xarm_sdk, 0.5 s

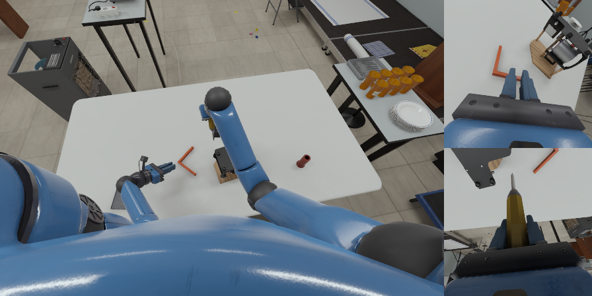R 551 92 379, 42 19 -89, -39 92 1, 36. L 410 289 129, 63 -60 -50, -54 -80 27, 14. Base. Camera 94 6 977, 46 4 -89, 9 -100 0
right.set_servo_cartesian([551.2, 92.5, 378.9, 179.5, 27.5, -157.2])
right.set_gripper_position(329)
left.set_servo_cartesian([410.4, 289.2, 128.6, 151.6, -55.7, -10.2])
left.set_gripper_position(123)
base.move(0.0, 0.0, 0.0)

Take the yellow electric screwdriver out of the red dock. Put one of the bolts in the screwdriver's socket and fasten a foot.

right.set_servo_cartesian([600.7, 34.3, 373.4, 179.8, 27.7, -164.8])
right.set_gripper_position(240)
left.set_servo_cartesian([376.3, 393.9, 101.0, 154.3, -28.2, 4.7])
left.set_gripper_position(114)
